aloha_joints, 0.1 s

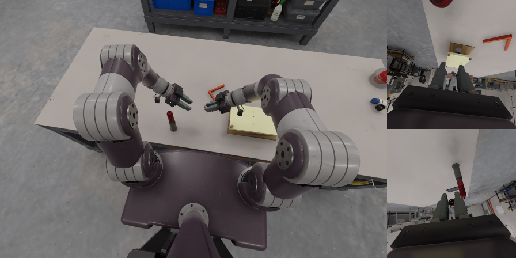R joints -5 13 82 54 66 50 -133, 426 2 256, 1 71 -70, -100 7 6, 18. L joints 11 21 65 68 58 55 -148, 422 102 259, -1 -71 -70, 100 0 -1, 30. Torso joints 856. Base. Camera 1 10 948, 39 6 -92, 16 -99 0
[0.200, 0.367, 1.131, 1.189, 1.008, 0.966, -2.590, 0.32, -0.085, 0.220, 1.436, 0.937, 1.161, 0.868, -2.323, 0.19, 0.856, 0.000, 0.000, 0.000]

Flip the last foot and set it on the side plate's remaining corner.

[0.256, 0.450, 1.049, 1.222, 0.985, 0.965, -2.638, 0.32, 0.016, 0.239, 1.464, 0.925, 1.156, 0.831, -2.098, 0.00, 0.867, 0.000, 0.000, 0.000]
